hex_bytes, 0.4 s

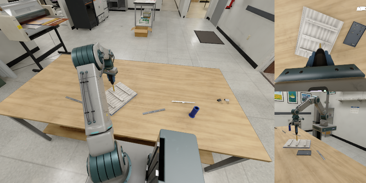R -210 602 696, 0 100 -1, -95 0 31, 30. Base. Head -80 47. Camera 787, 0 73 68, 100 0 0

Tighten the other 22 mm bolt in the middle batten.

75E90F859800800800D2E800800800800800
